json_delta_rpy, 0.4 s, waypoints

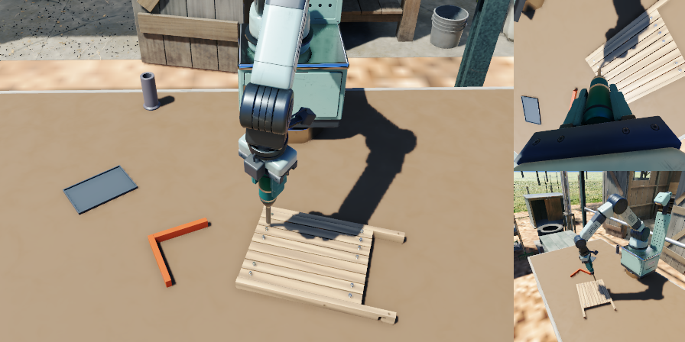R 446 -67 197, -28 2 -96, 63 76 -16, 37. Camera 1209 -91 915, -74 0 -67, 1 100 0

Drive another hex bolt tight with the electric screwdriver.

{"arm": {"position": {"x": -25.2, "y": -4.3, "z": 9.5}, "rotation": {"roll": -1.1, "pitch": -13.8, "yaw": 0.2}, "grip": 0.00}}
